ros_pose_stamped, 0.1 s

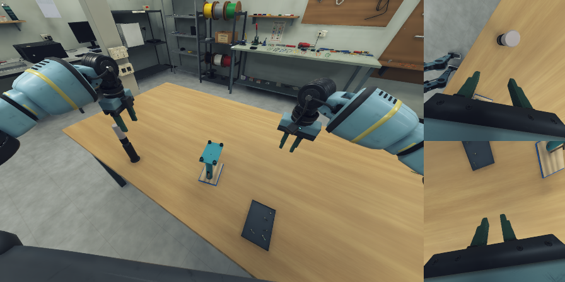R 570 -230 222, 0 1 -100, 43 90 1, 26. L 596 388 260, 0 -1 -100, 100 -1 0, 62. Base. Camera 175 9 600, 72 8 -69, 11 -99 0
right_pose: {position: {x: 0.5696, y: -0.2299, z: 0.2215}, orientation: {x: -0.221, y: -0.975, z: -0.005, w: 0.001}}
right_gripper: {position: 0.0263}
left_pose: {position: {x: 0.5958, y: 0.3885, z: 0.2604}, orientation: {x: 0.711, y: 0.703, z: -0.003, w: 0.001}}
left_gripper: {position: 0.0622}
base: {forward: 0.0000, left: 0.0000, turn_left: 0.000}

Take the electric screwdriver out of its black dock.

left_pose: {position: {x: 0.6040, y: 0.4317, z: 0.2710}, orientation: {x: 0.675, y: 0.738, z: 0.002, w: -0.001}}
